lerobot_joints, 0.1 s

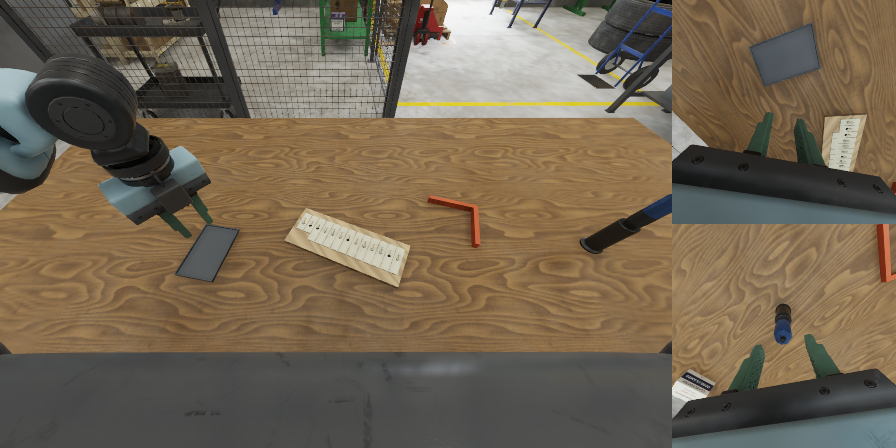R joints 124 72 -78 60 83 -104 15, 483 -654 987, 0 0 -100, 47 88 0, 55. L joints 134 57 -98 123 99 -89 -66, 426 249 942, -1 1 -100, 75 -66 -1, 30. Torso joints 374. Base. Head 0 55. Camera 198 0 1264, 57 0 -82, 0 -100 0
{"right_j1.pos": 124.1, "right_j2.pos": 72.3, "right_j3.pos": -78.3, "right_j4.pos": 60.4, "right_j5.pos": 83.3, "right_j6.pos": -104.5, "right_j7.pos": 15.5, "right_grip.pos": 50, "left_j1.pos": 133.8, "left_j2.pos": 56.8, "left_j3.pos": -98.3, "left_j4.pos": 122.8, "left_j5.pos": 98.5, "left_j6.pos": -89.2, "left_j7.pos": -66.0, "left_grip.pos": 27, "t1.pos": 373.7, "forward.pos": 0.0, "left.pos": 0.0, "turn_left.pos": 0.0, "pan.pos": -0.1, "tilt.pos": 54.9}

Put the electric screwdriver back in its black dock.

{"right_j1.pos": 124.6, "right_j2.pos": 72.0, "right_j3.pos": -78.0, "right_j4.pos": 60.1, "right_j5.pos": 83.0, "right_j6.pos": -105.2, "right_j7.pos": 15.4, "right_grip.pos": 50, "left_j1.pos": 133.8, "left_j2.pos": 56.8, "left_j3.pos": -98.3, "left_j4.pos": 122.9, "left_j5.pos": 98.5, "left_j6.pos": -89.2, "left_j7.pos": -66.0, "left_grip.pos": 27, "t1.pos": 373.6, "forward.pos": -0.1, "left.pos": 0.3, "turn_left.pos": 0.0, "pan.pos": -0.1, "tilt.pos": 54.9}
